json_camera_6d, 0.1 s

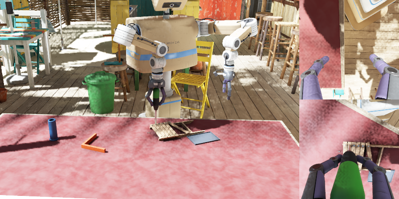R 35 22 1754, -3 92 38, 94 -10 32, 28, tips 0 -23 145, 0 22 146. L 456 -34 1906, 0 93 37, -1 -37 93, 100, tips 0 58 146, 0 -58 147. Base. Camera 828, 0 -93 -37
{"right": {"position": [0.035, 0.022, 1.754], "rotation": [-0.334, -0.371, 0.866, 0.942, -0.100, 0.320], "gripper": 0.028, "thumb": [0.000, -0.023, 0.145], "index": [0.000, 0.022, 0.146]}, "left": {"position": [0.456, -0.034, 1.906], "rotation": [-1.000, 0.001, -0.015, -0.014, -0.372, 0.928], "gripper": 0.100, "thumb": [0.000, 0.058, 0.146], "index": [0.000, -0.058, 0.147]}, "base": [0.000, 0.000, 0.000]}

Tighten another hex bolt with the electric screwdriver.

{"right": {"position": [0.034, 0.021, 1.754], "rotation": [-0.334, -0.371, 0.867, 0.942, -0.101, 0.320], "gripper": 0.013, "thumb": [0.000, 0.005, 0.133], "index": [0.000, -0.017, 0.126]}, "left": {"position": [0.457, -0.034, 1.906], "rotation": [-1.000, 0.002, -0.014, -0.014, -0.372, 0.928], "gripper": 0.100, "thumb": [0.000, 0.059, 0.146], "index": [0.000, -0.058, 0.147]}, "base": [0.000, 0.000, 0.000]}
